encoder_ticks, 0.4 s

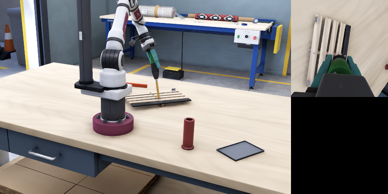R joints -14 37 86 -51 86 39, 422 0 174, -8 -46 -88, -59 -69 42, 37. Camera -1171 -719 600, 85 42 -32, 44 -90 2
1887,2466,3022,1465,3022,2487,37

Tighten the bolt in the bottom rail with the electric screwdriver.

1928,2348,3145,1524,2917,2499,0
